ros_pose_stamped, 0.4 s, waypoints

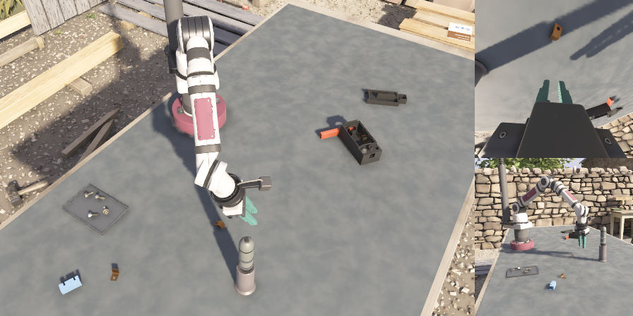R 76 -447 59, 39 16 -90, 20 94 26, 18. Camera -66 -1007 880, 13 67 -73, 98 -18 0
pose: {position: {x: 0.0761, y: -0.4470, z: 0.0592}, orientation: {x: 0.126, y: 0.968, z: 0.108, w: 0.190}}
gripper: {position: 0.0184}

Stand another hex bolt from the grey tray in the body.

pose: {position: {x: -0.0761, y: -0.4390, z: 0.0585}, orientation: {x: 0.326, y: 0.942, z: 0.038, w: 0.075}}
